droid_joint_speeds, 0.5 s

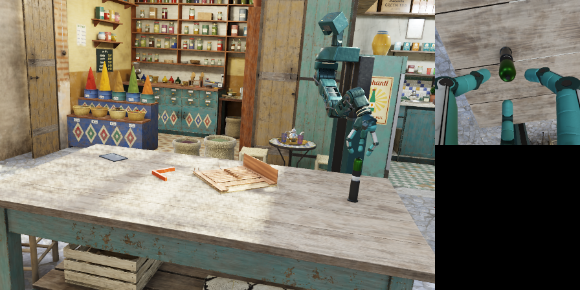R joints -78 60 58 22 -86 145, 169 610 234, 4 0 -100, 46 -89 2, 60, tips 0 -38 153, 33 19 152, -33 19 152. Torso joints 641. Base. Camera 1077 2058 605, -18 -96 -23, -98 17 5

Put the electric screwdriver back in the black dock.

done
